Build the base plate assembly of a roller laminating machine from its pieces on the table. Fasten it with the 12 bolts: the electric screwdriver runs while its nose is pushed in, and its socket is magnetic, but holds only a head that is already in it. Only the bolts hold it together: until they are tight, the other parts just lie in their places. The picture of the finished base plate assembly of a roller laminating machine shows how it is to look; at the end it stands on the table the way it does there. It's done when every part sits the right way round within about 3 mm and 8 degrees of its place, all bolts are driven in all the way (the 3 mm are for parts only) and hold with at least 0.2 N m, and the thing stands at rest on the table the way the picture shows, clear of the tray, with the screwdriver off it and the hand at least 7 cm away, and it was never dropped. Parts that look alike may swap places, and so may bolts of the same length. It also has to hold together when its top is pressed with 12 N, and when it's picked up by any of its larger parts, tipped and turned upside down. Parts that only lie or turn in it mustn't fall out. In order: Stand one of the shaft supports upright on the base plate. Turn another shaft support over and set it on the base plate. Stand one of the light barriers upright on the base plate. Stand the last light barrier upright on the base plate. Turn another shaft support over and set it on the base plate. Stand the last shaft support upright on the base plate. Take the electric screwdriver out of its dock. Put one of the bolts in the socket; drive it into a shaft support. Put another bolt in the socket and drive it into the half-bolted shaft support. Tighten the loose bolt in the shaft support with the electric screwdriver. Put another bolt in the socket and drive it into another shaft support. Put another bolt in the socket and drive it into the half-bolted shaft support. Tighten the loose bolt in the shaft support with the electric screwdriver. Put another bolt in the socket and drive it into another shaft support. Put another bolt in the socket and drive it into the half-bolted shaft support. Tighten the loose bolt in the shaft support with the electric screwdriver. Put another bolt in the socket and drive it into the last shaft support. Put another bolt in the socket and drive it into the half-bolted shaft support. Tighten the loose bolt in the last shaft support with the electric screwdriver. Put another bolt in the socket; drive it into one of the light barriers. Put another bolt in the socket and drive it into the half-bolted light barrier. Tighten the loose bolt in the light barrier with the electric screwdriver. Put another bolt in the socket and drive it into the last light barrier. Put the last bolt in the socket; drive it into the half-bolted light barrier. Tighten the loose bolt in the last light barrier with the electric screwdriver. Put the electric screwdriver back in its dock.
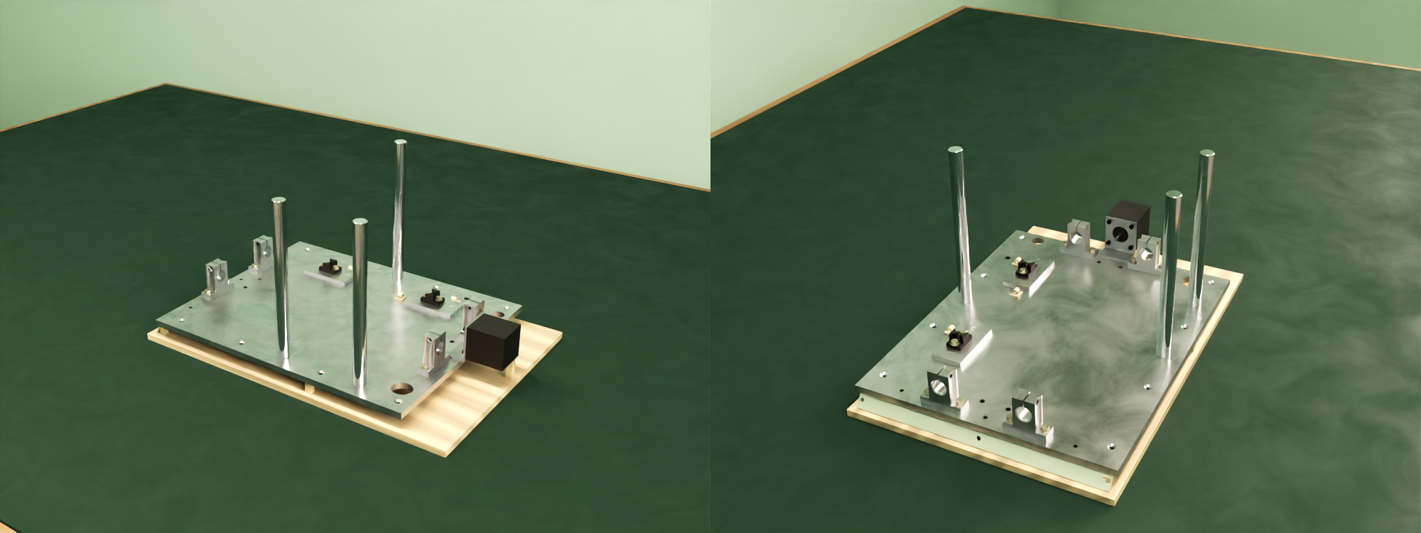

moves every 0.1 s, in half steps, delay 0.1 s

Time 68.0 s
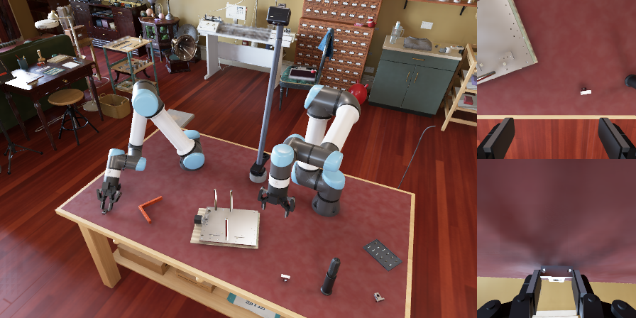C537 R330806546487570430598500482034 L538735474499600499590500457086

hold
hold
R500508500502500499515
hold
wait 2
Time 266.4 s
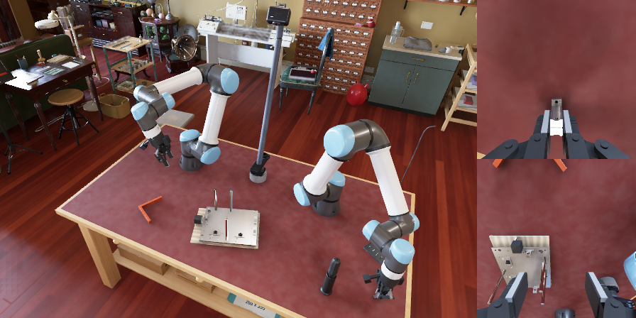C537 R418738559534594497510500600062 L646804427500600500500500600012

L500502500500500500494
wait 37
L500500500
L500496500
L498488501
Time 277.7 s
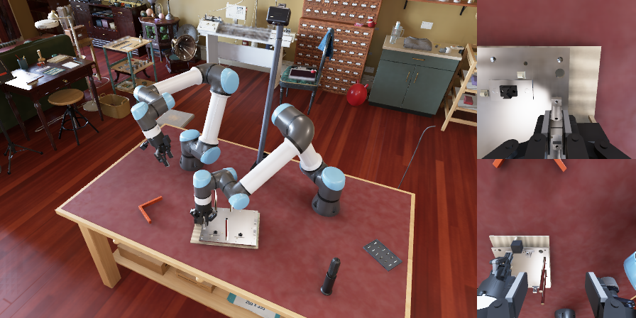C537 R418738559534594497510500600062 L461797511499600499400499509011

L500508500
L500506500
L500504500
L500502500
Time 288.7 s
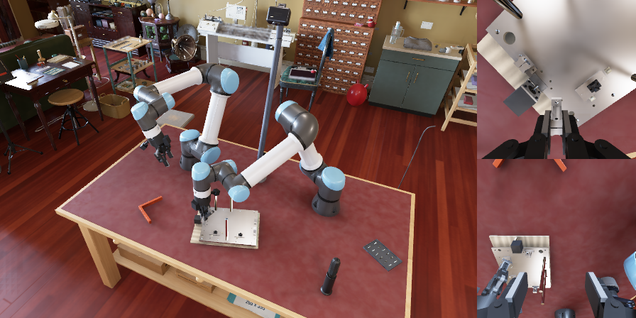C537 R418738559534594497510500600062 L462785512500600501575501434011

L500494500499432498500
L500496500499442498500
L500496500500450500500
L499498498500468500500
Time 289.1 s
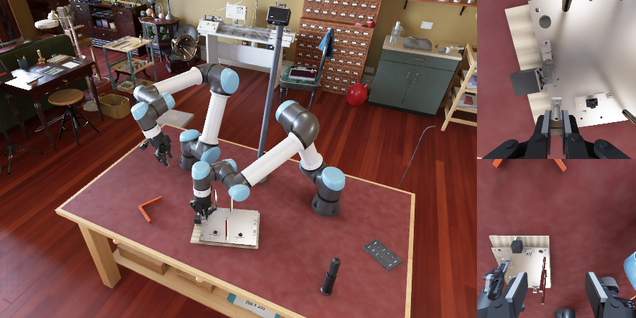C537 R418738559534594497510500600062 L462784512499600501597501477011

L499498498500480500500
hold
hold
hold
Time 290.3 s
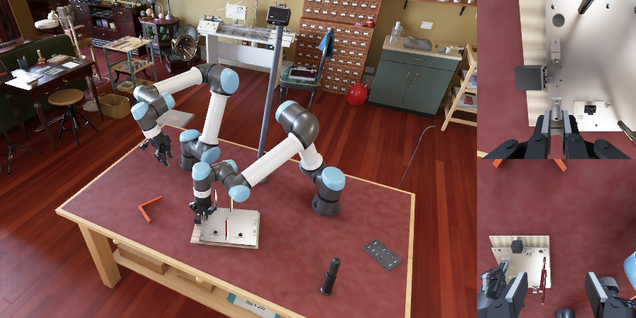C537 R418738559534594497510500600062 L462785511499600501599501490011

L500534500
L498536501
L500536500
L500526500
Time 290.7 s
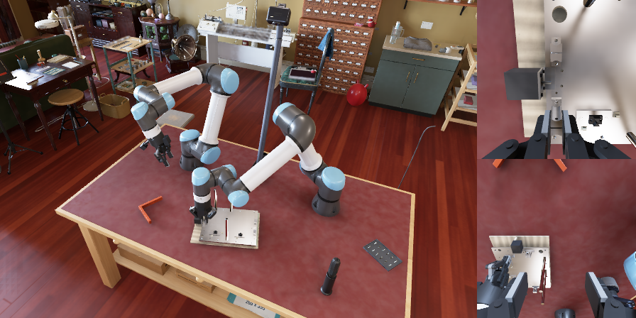C537 R418738559534594497510500600062 L461793512500600501600500491011

L500518500
L500512500
hold
hold
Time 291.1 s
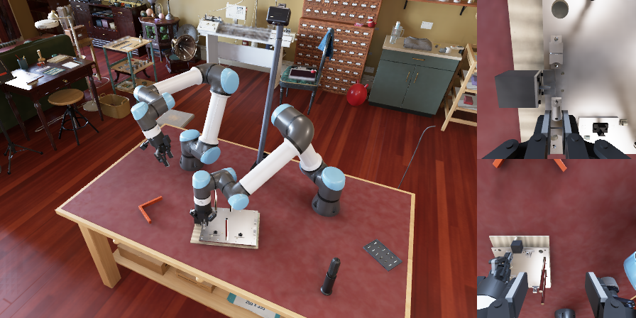C537 R418738559534594497510500600062 L461797512500600501600500491011

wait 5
L500502500
L500504500
L500506500
L500508500
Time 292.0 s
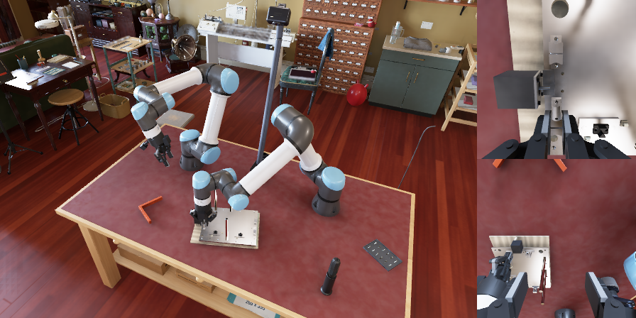C537 R418738559534594497510500600062 L461797511500600501600500491011

L500508500
hold
L500502500
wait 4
L500502500500500500514
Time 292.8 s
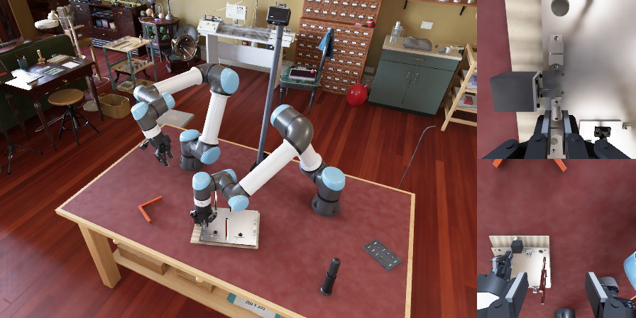C537 R418738559534594497510500600062 L461798511500600501600500491011

L500502500500500500511
hold
hold
hold
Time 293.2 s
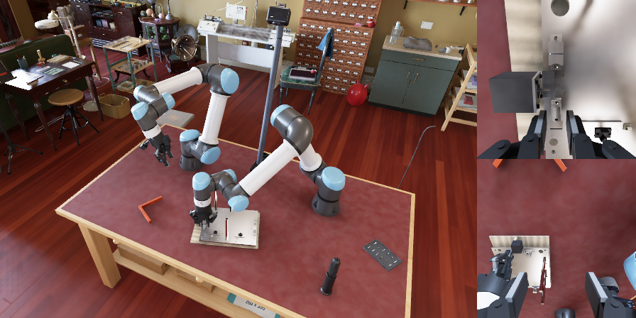C537 R418738559534594497510500600062 L461799511500600501600500491022

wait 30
L500498500
L500494500
L500486500
L500476500
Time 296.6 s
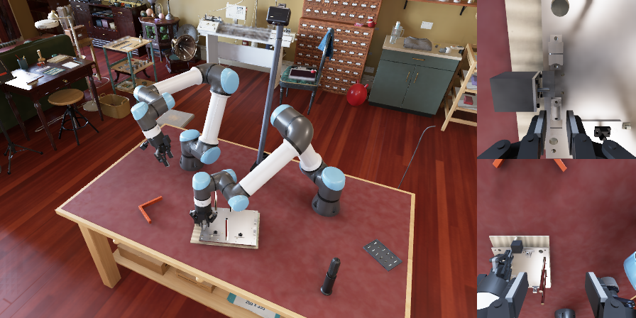C537 R418738559534594497510500600062 L461798512500600501600500491022

L501466502
L507460506504498499500
L515456511507496497505
L531460522510494494500
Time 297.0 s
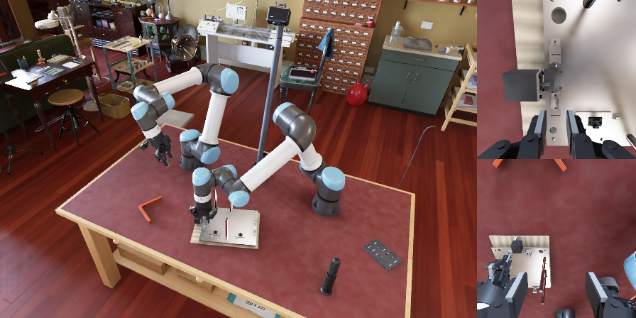C537 R418738559534594497510500600062 L462791512500600502600500491022

L550464534516492491500
L570468539523490488500
L584470537528486489504
L594474531530484490500
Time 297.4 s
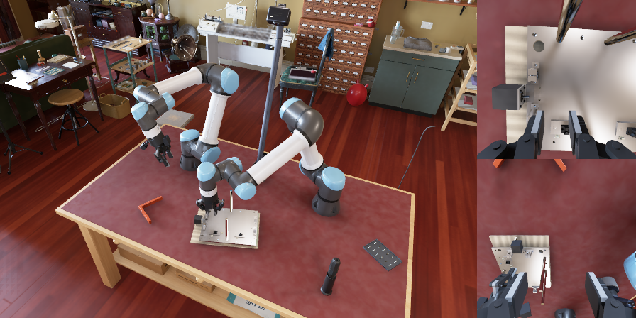C537 R418738559534594497510500600062 L473783519505599514600495497027

L599478520531484492504
L605482509532484494500
L606484500533482497504
L605484492532480500500
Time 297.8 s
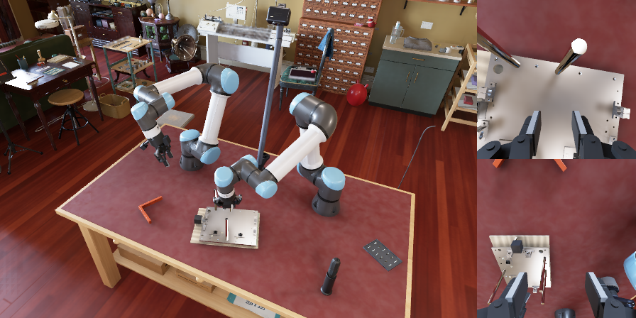C537 R418738559534594497510500600062 L494778523507593535599490507035

L601486487530482501504
L602486480529482501500
L602488476529480503504
L599490473528480506500
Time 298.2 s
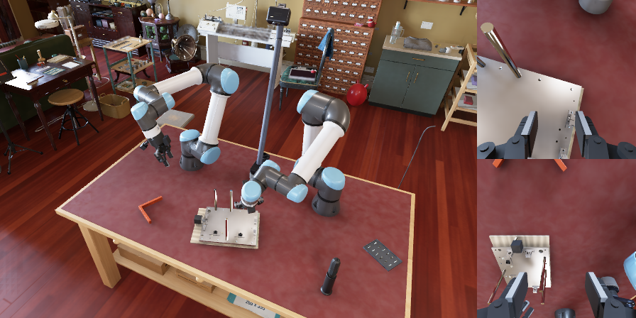C537 R418738559534594497510500600062 L517775521499583556598489519042

L596492470525480509504
L596492466525478509500
L593492463523478510504
L593492458522478511500
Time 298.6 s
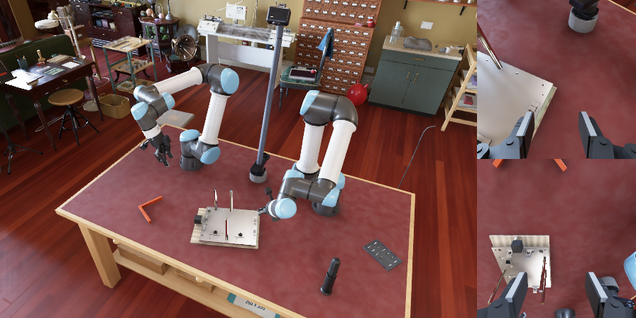C537 R418738559534594497510500600062 L538773514483570569594491533049

L593494454522476513504
L592494450520476513500
L592494445520476513504
L589492443519476514500
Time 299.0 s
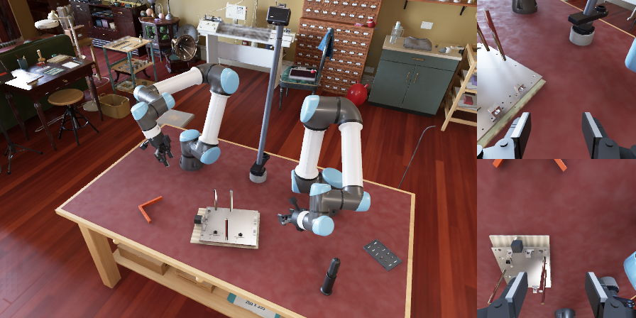C537 R418738559534594497510500600062 L559771504462556574587494549056

L584494442517476515503
L587494437515476516500
L584496436515476516500
L583498432513474516500
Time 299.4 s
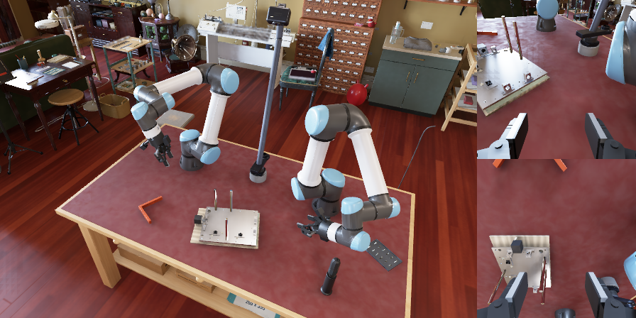C537 R418738559534594497510500600062 L578770492442541571577497564062

L579500429511472517500
L577498424511472517500
L570498422511472517500
L568498417509470518500
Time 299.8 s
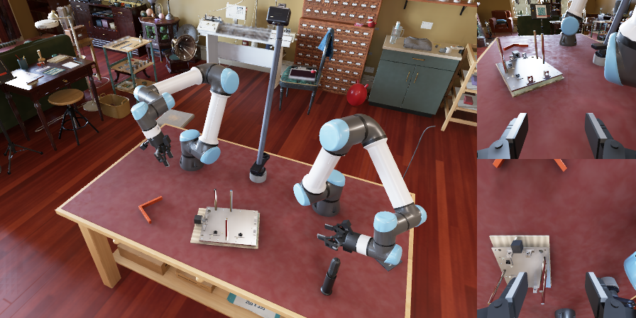C537 R418738559534594497510500600062 L595769476425527560562499579062

L563498410509470518500
L553500407509470516500
L545504402507468517500
L531502401507468517500
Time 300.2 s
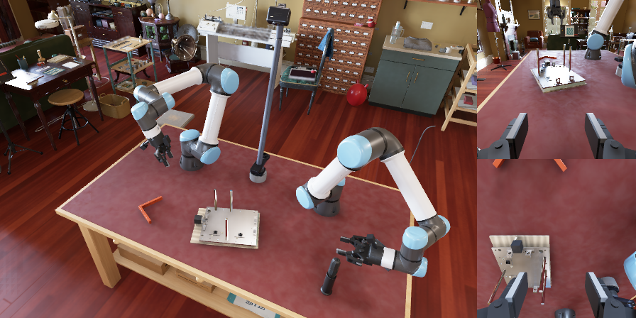C537 R418738559534594497510500600062 L609768457411514543543500590062

L516504405506470515500
L499506423503474512500
L488508442502480510500
L480510467503488507500
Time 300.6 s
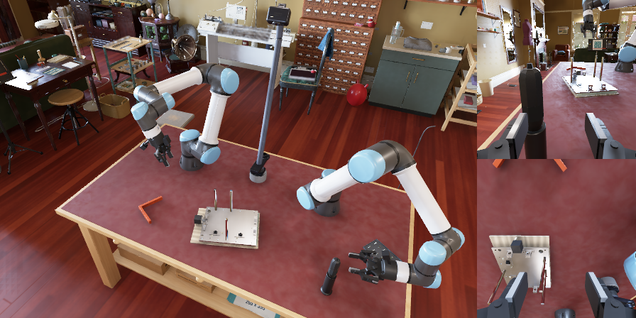C537 R418738559534594497510500600062 L612769438403504524524500597062

L477510486501492504500
L481508497
L489504500
L496504500
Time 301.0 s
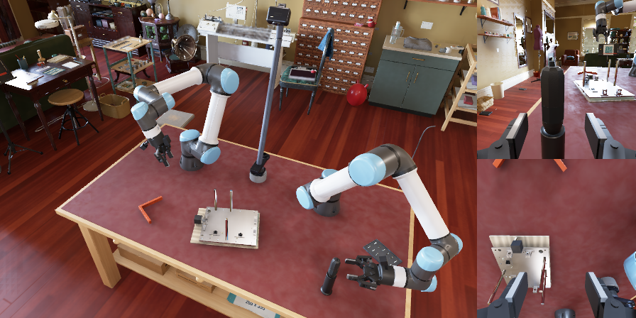C537 R418738559534594497510500600062 L608770434402500518518500598062

hold
L500500500
hold
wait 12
L496502501500498500500
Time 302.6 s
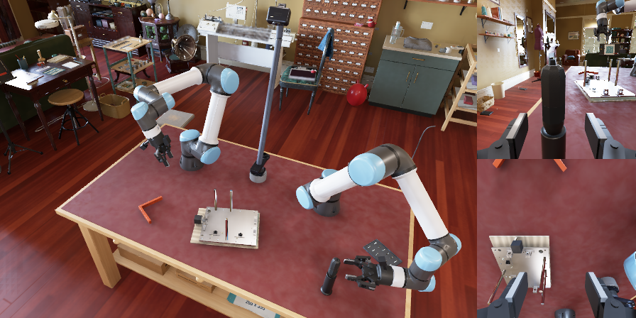C537 R418738559534594497510500600062 L607771433402500517517500598062

L492506501500492500500
L486512503500486500500
L480518504500482500500
L471516503500484500500
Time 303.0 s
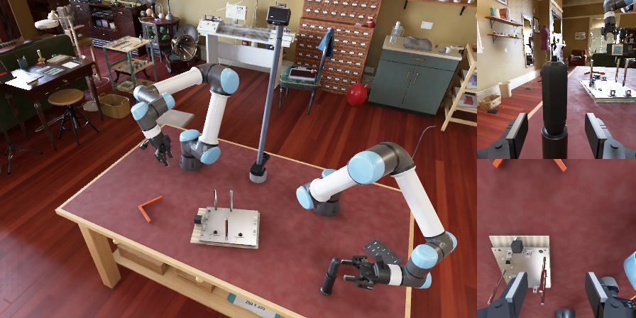C537 R418738559534594497510500600062 L605773434401500510510500599062

L465512503500488500500
L460508503
L460506503
L466502501
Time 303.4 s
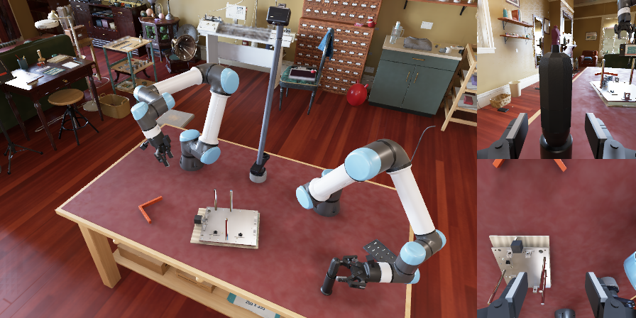C537 R418738559534594497510500600062 L597775434400499503503500600062

L477502501499500498470
L489500500
hold
hold
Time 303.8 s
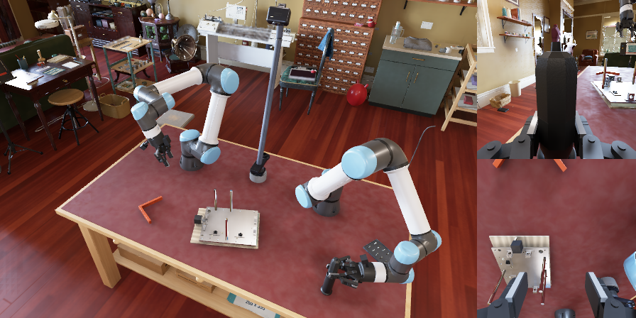C537 R418738559534594497510500600062 L593775435400500503503501600032

L500502500500500500497
hold
L498500501500500500490
L500500500500500500490
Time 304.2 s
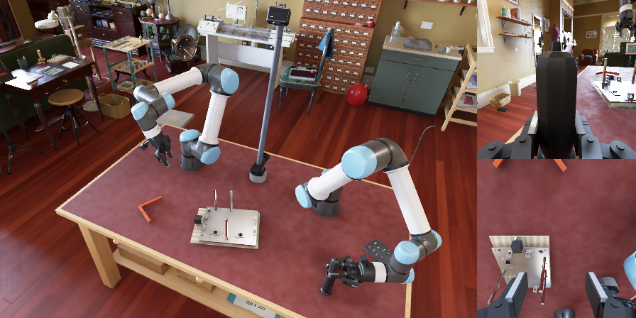C537 R418738559534594497510500600062 L593775435400500503503501600032

L500500500502500499490
hold
hold
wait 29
R507498497 L500494500
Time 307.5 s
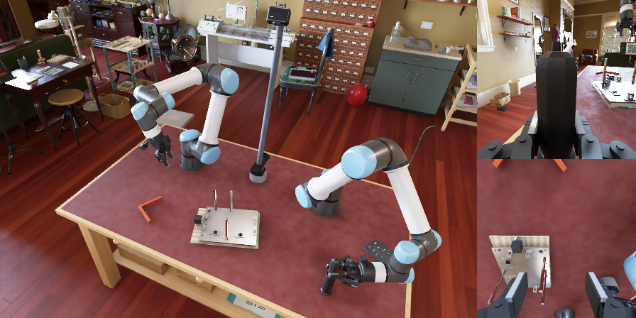C537 R418738559534594497510500600062 L593775435400500503503500600032

R516494491501502502500 L500486500
R534488482501504504500 L500470500
R552482473503506503500 L500452500
R569478463504506505500 L500436500
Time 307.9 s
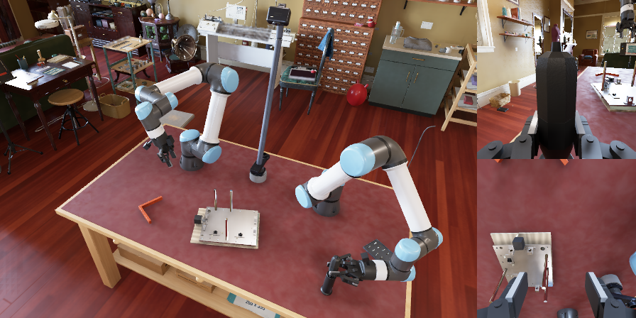C537 R423736556532595498512499599062 L593771435400501503503500600032

R584474457502508506500 L500426500
R590472455502510506500 L500426500499500503500
R591472453502510506500 L500428500
R593474452502510506500 L500436500
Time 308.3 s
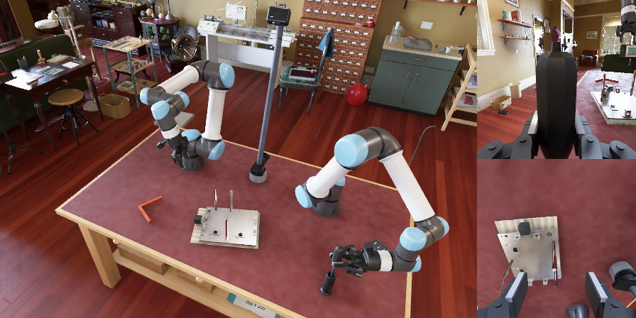C537 R441730547527596499518496598062 L593755435400501503503500600032

R593476452500510504500 L501442502501500502500
R589478453500510504500 L495452509
R591480453500512504500 L490456519501498502500
R593480452499512503500 L480462536
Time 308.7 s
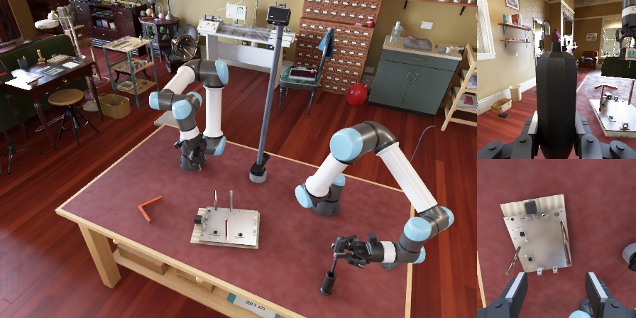C537 R462725537522598498526496597062 L592743436400500503503500600032

R593480452496512501500 L472466552500496500500
R590482451496512501500 L464476566500494500500
R594482449496512501500 L459482579500494500500
R592484450496512501500 L455492585500496500500
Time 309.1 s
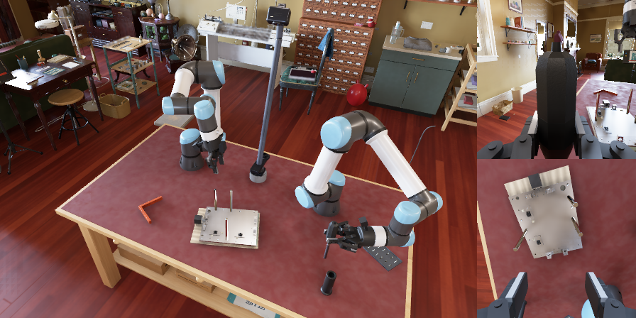C537 R482721526519598495535498594062 L585737449400499499499500600032

R593484452496510500500 L455500585499496498500
R593486452495510498500 L455510585499496498500
R592486450495512498500 L455516585499496498500
R592486450497512497500 L459520575499496498500
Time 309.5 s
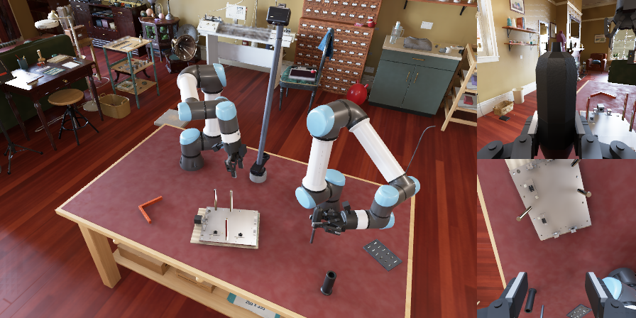C537 R503717515517598491543501590062 L575738468400499494494500600032

R594486449496512495500 L466522561501496497500
R592488450494512496500 L477518544
R594490449496510495500 L485512528500500500500
R590490451495510493500 L494506513
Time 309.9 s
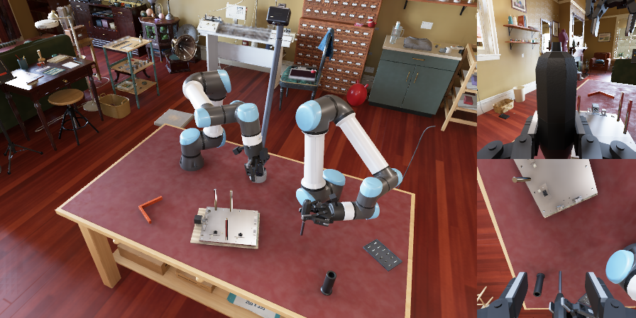C537 R524714504518597486551503586062 L568742480400500491491500600032

R592490450495510493500
R592490450495510493500
R592492450497510493500
R594492449497510493500
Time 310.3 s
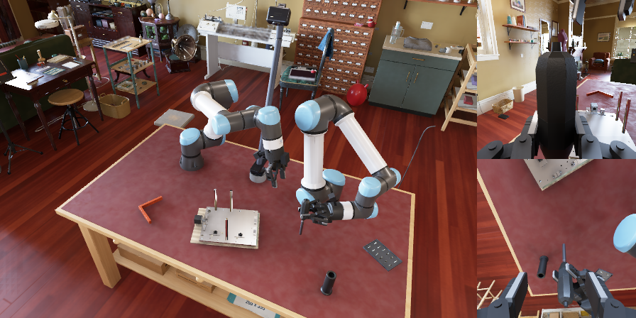C537 R544712494520596482558503582062 L568743481400500492492500600032

R596494448496510491500
R585500455496508491500
R569508463499506492500
R549516472500504494500
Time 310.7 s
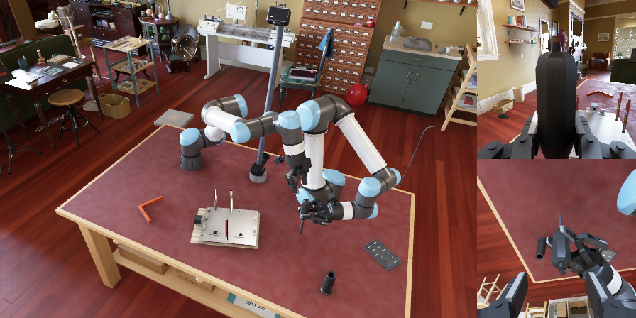C537 R564711484524595479563501577062 L568743481400500492492500600032

R529522482499502496500
R513520488
R502516495
R499508498
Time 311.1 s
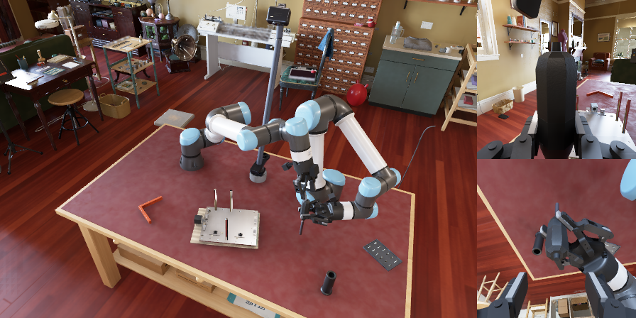C537 R570716480525594479565500576062 L568743481400500492492500600032

hold
hold
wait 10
R500502500500502500500
R500508500
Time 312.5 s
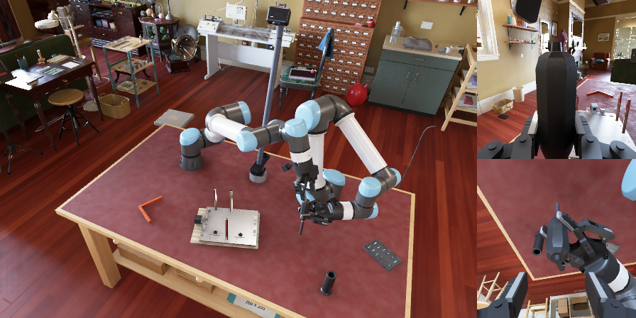C537 R570716480526594478564500576062 L568743481400500492492500600032

R501514502
R503524501500502500500
R502534499
R500542500500502500500
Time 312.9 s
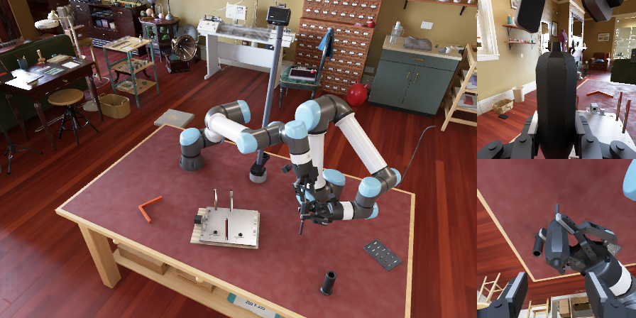C537 R570719480525594478566500576062 L568743481400500492492500600032

R500542500
R500544500
R500542500
R500530500
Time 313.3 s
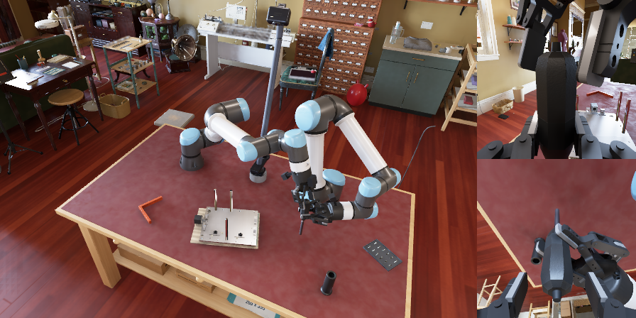C537 R570729480525594478566500575062 L568743481400500492492500600032

R501520502500500500469
hold
R500502500
hold
